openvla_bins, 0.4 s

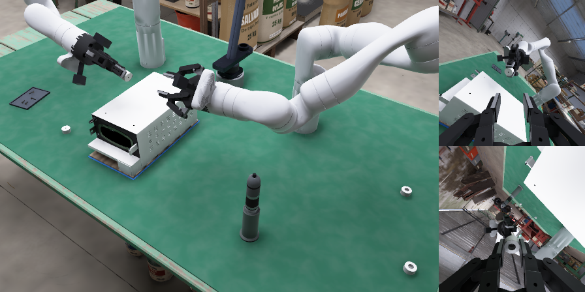R -257 -194 1099, 78 54 -31, 31 10 95, 24. L -124 -150 1042, -80 -27 53, 34 -94 2, 38. Camera 826, 1 -76 -65

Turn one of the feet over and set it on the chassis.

111 139 131 174 88 174 0 193 148 117 106 147 105 115
